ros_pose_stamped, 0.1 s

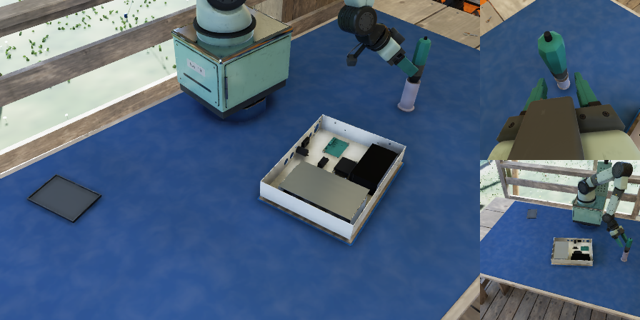R 338 329 150, 38 64 -66, 87 -50 1, 56. Camera 876 -760 830, -55 49 -68, 67 74 0
pose: {position: {x: 0.3385, y: 0.3286, z: 0.1497}, orientation: {x: -0.788, y: -0.458, z: -0.359, w: 0.199}}
gripper: {position: 0.0564}

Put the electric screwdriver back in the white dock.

pose: {position: {x: 0.3347, y: 0.3226, z: 0.1683}, orientation: {x: -0.788, y: -0.459, z: -0.358, w: 0.200}}
